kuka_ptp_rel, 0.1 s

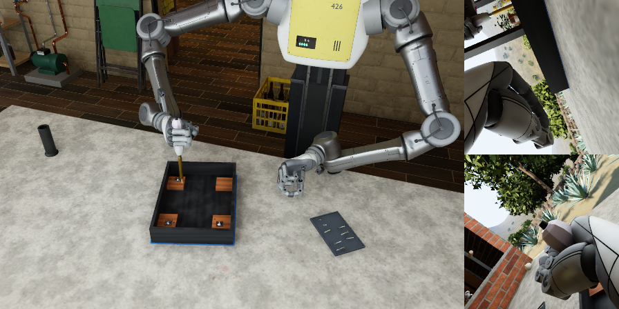R joints 26 74 -66 102 37 41 111, 559 -266 228, -8 100 3, 100 8 4, 0, tips 23 66 114, 22 44 69, 6 43 69, -11 40 64. L joints 35 35 -87 99 -56 -54 33, 573 20 74, 95 18 -25, -20 98 -8, 0, tips 19 -47 122, 20 -55 124, 7 -47 73, -11 -45 64. Torso joints 755. Base. Camera 1455 127 863, -77 -25 -59, -32 95 0

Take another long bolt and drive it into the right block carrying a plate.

R: PTP_REL {A1 -0.03, A2 0.23, A3 0.18, A4 0.37, A5 0.09, A6 -0.21, A7 0.00}
L: PTP_REL {A1 -0.02, A2 0.04, A3 0.00, A4 0.06, A5 -0.03, A6 -0.03, A7 0.00}
L: GRIP(0.2)
